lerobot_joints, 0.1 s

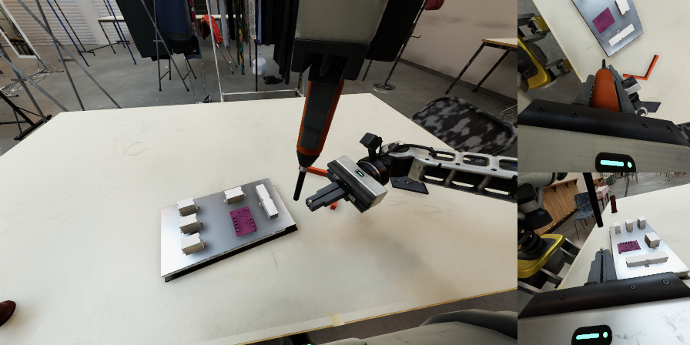R joints 61 76 -84 114 -21 63 -103, 300 -151 126, -26 94 -22, 96 26 0, 2. L joints 132 -4 -90 84 -48 91 -36, 292 -107 309, 1 0 -100, 82 -57 1, 34. Torso joints 309. Base. Head -8 46. Camera 120 -12 423, 69 -10 -72, -15 -99 0
{"right_j1.pos": 61.5, "right_j2.pos": 76.3, "right_j3.pos": -84.0, "right_j4.pos": 114.0, "right_j5.pos": -21.2, "right_j6.pos": 63.3, "right_j7.pos": -102.7, "right_grip.pos": 1, "left_j1.pos": 131.8, "left_j2.pos": -4.1, "left_j3.pos": -89.9, "left_j4.pos": 84.1, "left_j5.pos": -48.2, "left_j6.pos": 91.0, "left_j7.pos": -35.7, "left_grip.pos": 31, "t1.pos": 308.9, "forward.pos": 0.0, "left.pos": 0.0, "turn_left.pos": 0.0, "pan.pos": -8.4, "tilt.pos": 46.1}

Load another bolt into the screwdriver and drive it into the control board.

{"right_j1.pos": 65.6, "right_j2.pos": 75.0, "right_j3.pos": -87.9, "right_j4.pos": 117.1, "right_j5.pos": -20.3, "right_j6.pos": 59.1, "right_j7.pos": -101.8, "right_grip.pos": 0, "left_j1.pos": 132.0, "left_j2.pos": -4.1, "left_j3.pos": -89.8, "left_j4.pos": 83.7, "left_j5.pos": -48.0, "left_j6.pos": 91.5, "left_j7.pos": -35.9, "left_grip.pos": 0, "t1.pos": 307.1, "forward.pos": 0.0, "left.pos": 0.0, "turn_left.pos": 0.0, "pan.pos": -8.4, "tilt.pos": 46.1}
